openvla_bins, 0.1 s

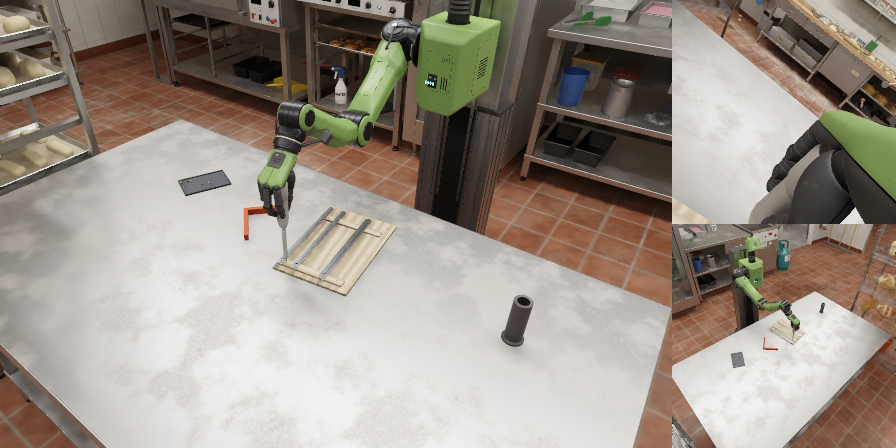R -129 -30 1167, -3 85 52, -45 46 -77, 21, tips 15 17 124, 24 52 126, 6 54 126, -10 43 56. Base. Camera 845, 0 -81 -59

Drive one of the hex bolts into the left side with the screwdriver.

128 129 129 128 128 128 16 128 128 128 128 128 128 128 128 128 128 128 128 128 128 128
